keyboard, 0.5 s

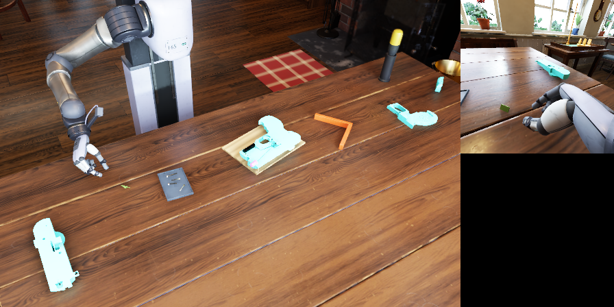R -369 842 864, 66 71 -22, -32 0 -95, 10, tips 13 23 105, 13 56 105, 6 37 62, -9 34 55. Base. Camera 884, 1 67 74, 100 -1 0

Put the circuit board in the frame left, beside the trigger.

> d47 f15 s20 k1 q1 l1 x1
